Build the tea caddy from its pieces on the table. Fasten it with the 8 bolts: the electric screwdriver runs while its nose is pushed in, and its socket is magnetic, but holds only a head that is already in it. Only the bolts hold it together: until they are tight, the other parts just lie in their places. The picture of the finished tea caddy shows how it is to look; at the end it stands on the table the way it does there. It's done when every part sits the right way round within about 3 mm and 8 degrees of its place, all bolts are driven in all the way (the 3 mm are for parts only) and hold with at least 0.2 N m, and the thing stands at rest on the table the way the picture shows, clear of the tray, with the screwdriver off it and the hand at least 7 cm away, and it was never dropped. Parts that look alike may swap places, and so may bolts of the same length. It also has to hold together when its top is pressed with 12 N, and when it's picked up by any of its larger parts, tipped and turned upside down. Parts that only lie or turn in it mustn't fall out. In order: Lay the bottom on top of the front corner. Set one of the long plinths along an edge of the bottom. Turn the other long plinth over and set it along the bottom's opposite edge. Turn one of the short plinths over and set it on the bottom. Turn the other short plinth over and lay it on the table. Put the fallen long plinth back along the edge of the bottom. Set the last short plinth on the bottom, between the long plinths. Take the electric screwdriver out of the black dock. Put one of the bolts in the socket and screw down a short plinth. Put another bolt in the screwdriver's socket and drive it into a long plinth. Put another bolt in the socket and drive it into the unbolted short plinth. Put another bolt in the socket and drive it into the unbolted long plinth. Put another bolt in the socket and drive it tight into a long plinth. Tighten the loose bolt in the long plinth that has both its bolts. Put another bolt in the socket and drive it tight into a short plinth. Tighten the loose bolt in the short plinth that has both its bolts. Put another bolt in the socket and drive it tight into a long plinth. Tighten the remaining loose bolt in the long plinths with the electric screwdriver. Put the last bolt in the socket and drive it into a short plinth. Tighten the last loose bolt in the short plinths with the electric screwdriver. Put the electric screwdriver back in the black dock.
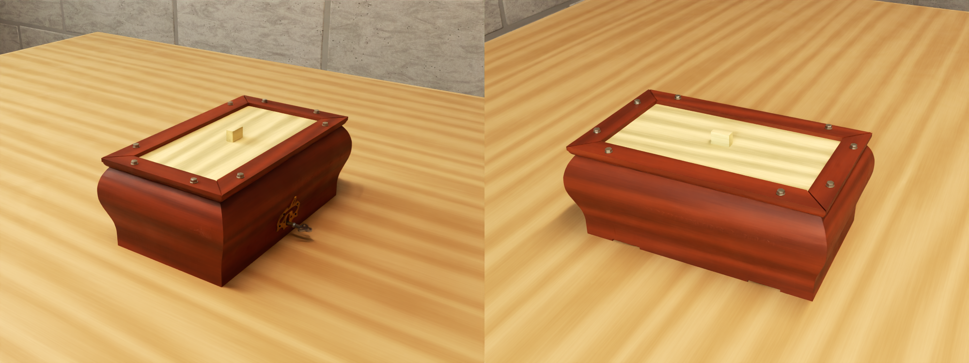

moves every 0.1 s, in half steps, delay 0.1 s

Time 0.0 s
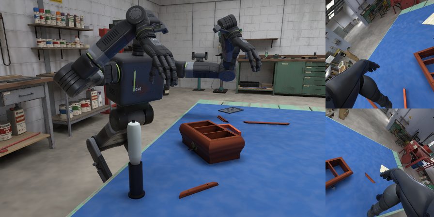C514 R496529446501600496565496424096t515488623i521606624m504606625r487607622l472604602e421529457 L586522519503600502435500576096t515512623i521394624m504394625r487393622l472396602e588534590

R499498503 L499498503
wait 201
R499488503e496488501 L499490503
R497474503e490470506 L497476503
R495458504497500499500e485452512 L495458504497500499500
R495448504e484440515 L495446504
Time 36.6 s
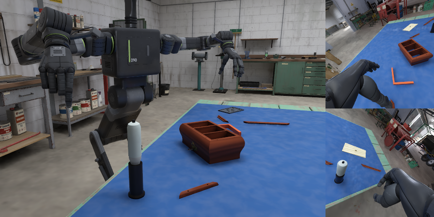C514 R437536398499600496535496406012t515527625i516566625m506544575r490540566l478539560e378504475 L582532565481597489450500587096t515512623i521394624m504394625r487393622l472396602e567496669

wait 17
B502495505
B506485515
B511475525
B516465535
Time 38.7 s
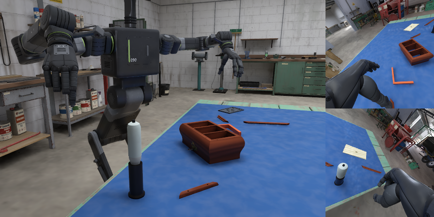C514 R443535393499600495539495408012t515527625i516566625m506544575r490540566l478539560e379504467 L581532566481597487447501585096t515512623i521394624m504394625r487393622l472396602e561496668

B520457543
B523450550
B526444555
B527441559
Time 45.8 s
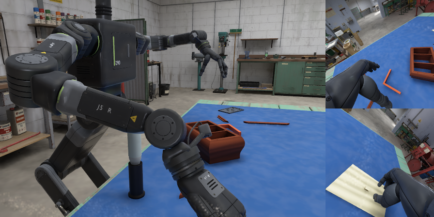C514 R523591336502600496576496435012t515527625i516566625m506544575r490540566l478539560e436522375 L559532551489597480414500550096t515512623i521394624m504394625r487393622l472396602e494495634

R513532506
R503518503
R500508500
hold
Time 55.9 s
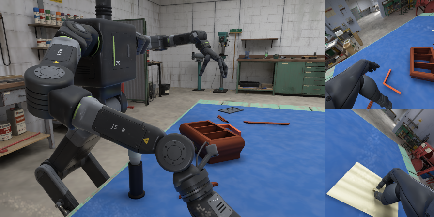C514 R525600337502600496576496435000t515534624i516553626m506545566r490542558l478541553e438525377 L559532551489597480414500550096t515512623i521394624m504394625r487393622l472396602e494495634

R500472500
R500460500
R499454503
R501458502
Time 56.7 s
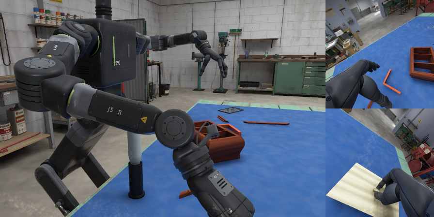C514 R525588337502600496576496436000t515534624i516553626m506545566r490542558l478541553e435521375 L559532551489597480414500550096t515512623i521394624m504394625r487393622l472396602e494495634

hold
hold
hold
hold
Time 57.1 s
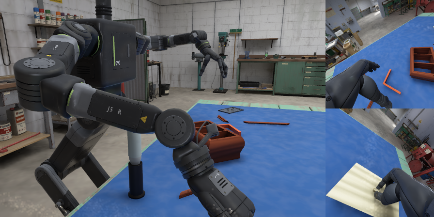C514 R526588337503600496576496436000t515534624i516553626m506545566r490542558l478541553e435521375 L559532551489597480414500550096t515512623i521394624m504394625r487393622l472396602e494495634

hold
hold
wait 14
R499494503
R500490511500498500500
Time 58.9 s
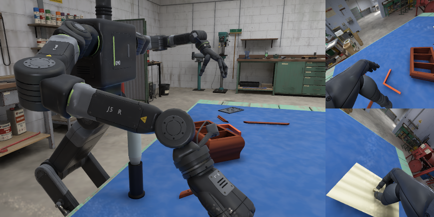C514 R526588337502600496576496436000t515534624i516553626m506545566r490542558l478541553e435521375 L559532551489597480414500550096t515512623i521394624m504394625r487393622l472396602e494495634

R501482525500494500500
R505472545500490500500
R507464564499486498500
R509458578499484498500
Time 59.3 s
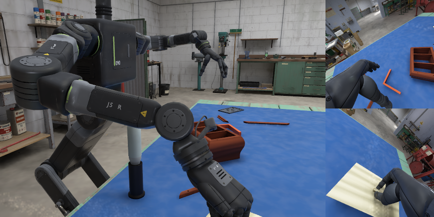C514 R526585344503600496579495439000t515534624i516553626m506545566r490542558l478541553e432519374 L559532551489597480414500550096t515512623i521394624m504394625r487393622l472396602e494495634

R508454587499482498500
R507448591499480498500
R507446591500478500500
R511448594502478499500e500482496
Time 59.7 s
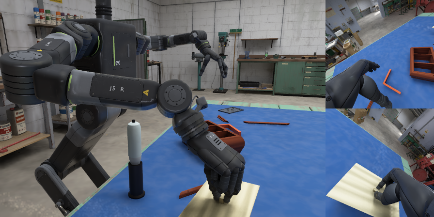C514 R528575361505600495587493450000t515534624i516553626m506545566r490542558l478541553e429516373 L559532551489597480414500550096t515512623i521394624m504394625r487393622l472396602e494495634

R513454596502480499500
R516460597501480497500
R518464596499478498500
R519466595499478498500
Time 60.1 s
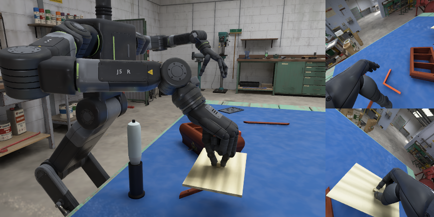C514 R531566380507600496593492464000t515534624i516553626m506545566r490542558l478541553e431515373 L559532551489597480414500550096t515512623i521394624m504394625r487393622l472396602e494495634

R519470600502478499500
R516474597502478499500
R516478599501476497500
R515482601501476497500e542508510
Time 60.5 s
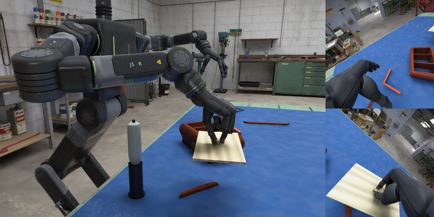C514 R535561400508600497597491479000t515534624i516553626m506545566r490542558l478541553e439518375 L559532551489597480414500550096t515512623i521394624m504394625r487393622l472396602e494495634

R514486604501478497500
R512488605501478497500
R510494605501476497500
R508498606501476497500
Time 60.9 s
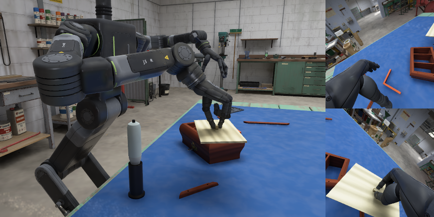C514 R538558421510599499599490495000t515534624i516553626m506545566r490542558l478541553e449521378 L559532551489597480414500550096t515512623i521394624m504394625r487393622l472396602e494495634

R508500606501478497500
R508504606502478499500e559518531
R510508603501478497500
R512514603501476497500
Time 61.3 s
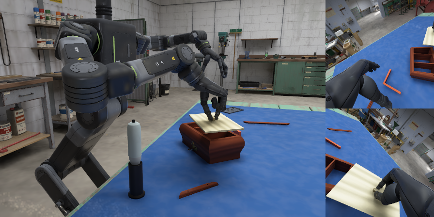C514 R540559443511599502599488511000t515534624i516553626m506545566r490542558l478541553e461525384 L559532551489597480414500550096t515512623i521394624m504394625r487393622l472396602e494495634

R511518601501478497500
R511518596501478497500
R510516588501480497500
R508518576502482499500e540514538
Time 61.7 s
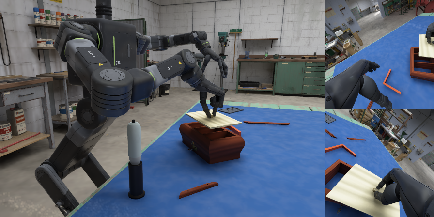C514 R543563464513599504596487526000t515534624i516553626m506545566r490542558l478541553e472530394 L559532551489597480414500550096t515512623i521394624m504394625r487393622l472396602e494495634

R505516558502486499500
R502512540501490497500
R500506523501494497500
hold
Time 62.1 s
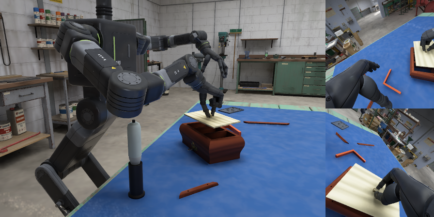C514 R545566475513599505593486535000t515534624i516553626m506545566r490542558l478541553e476532399 L559532551489597480414500550096t515512623i521394624m504394625r487393622l472396602e494495634

hold
Rt501507498
hold
hold
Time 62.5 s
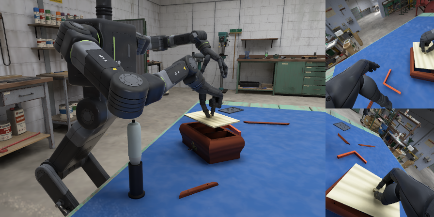C514 R545566476513599506592486535000t515534624i516553626m506545566r490542558l478541553e476532399 L559532551489597480414500550096t515512623i521394624m504394625r487393622l472396602e494495634

hold
hold
hold
hold
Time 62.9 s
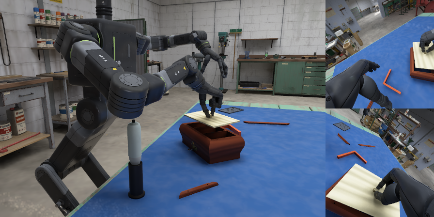C514 R545566476513599506592486535000t515534624i516553626m506545566r490542558l478541553e476532399 L559532551489597480414500550096t515512623i521394624m504394625r487393622l472396602e494495634

hold
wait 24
R500506500
R501516502502504499500
R501532502503508501500
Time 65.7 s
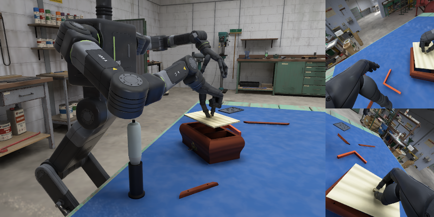C514 R545567476513599506593486535000t515534624i516553626m506545566r490542558l478541553e476533400 L559532551489597480414500550096t515512623i521394624m504394625r487393622l472396602e494495634

R501542502504510499500
R498540501
R499498496500500500500
L499496492
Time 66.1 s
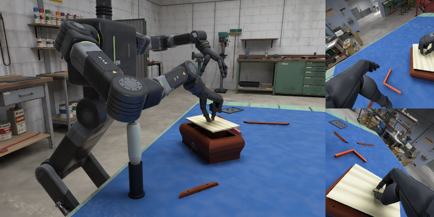C514 R545571477514599506594485531000t515534624i516553626m506545566r490542558l478541553e475535400 L559532552489597480414500550096t515512623i521394624m504394625r487393622l472396602e494495634

hold
hold
hold
hold
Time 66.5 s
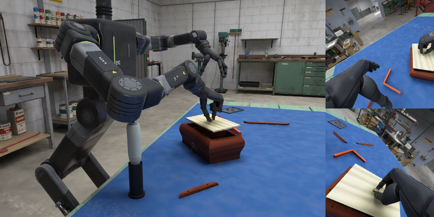C514 R546570476514599506594484531000t515534624i516553626m506545566r490542558l478541553e475535400 L559532551489597480414500550096t515512623i521394624m504394625r487393622l472396602e494495634

L501498497
hold
hold
hold
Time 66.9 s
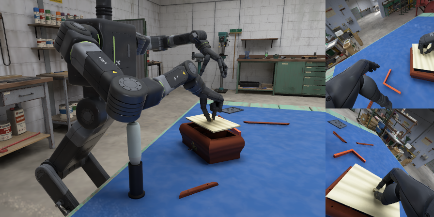C514 R546570476514599506594484531000t515534624i516553626m506545566r490542558l478541553e475535400 L559532551489597480414500550096t515512623i521394624m504394625r487393622l472396602e494495634

hold
hold
hold
hold
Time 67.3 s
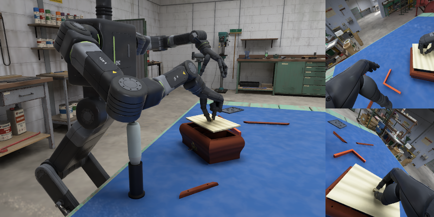C514 R546570476514599506594484531000t515534624i516553626m506545566r490542558l478541553e475535400 L559532551489597480414500550096t515512623i521394624m504394625r487393622l472396602e494495634

hold
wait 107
Re504494500
Re512470491
Re520444484
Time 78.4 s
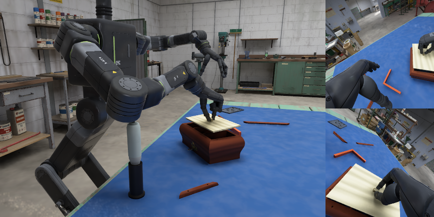C514 R546571476514599506594485531000t515534624i516553626m506545566r490542558l478541553e476533399 L559532551489597480414500550096t515512623i521394624m504394625r487393622l472396602e494495634

Re523430483
Re525428486
Re524428489
Re524428495
